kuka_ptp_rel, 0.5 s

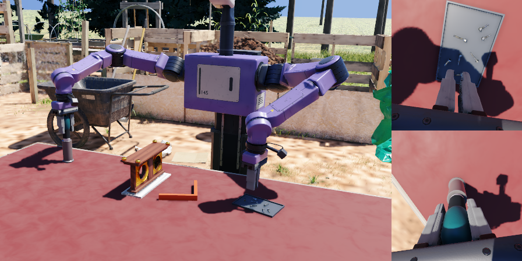R joints 133 72 32 83 77 91 -105, 490 -527 142, 0 0 -100, 99 -14 0, 35. L joints 117 55 40 106 -60 -69 -38, 475 290 64, -1 -4 -100, 99 -14 -1, 12. Torso joints 718. Base. Camera 1642 650 593, -86 -43 -27, -45 89 2

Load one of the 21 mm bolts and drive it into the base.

R: PTP_REL {A1 0.52, A2 0.05, A3 -0.08, A4 0.11, A5 -0.24, A6 0.53, A7 -0.16}
R: GRIP(24.8)
L: PTP_REL {A1 -2.49, A2 -0.19, A3 0.68, A4 -1.06, A5 -1.51, A6 1.33, A7 -1.24}
SET_torso({t1 -2.8})
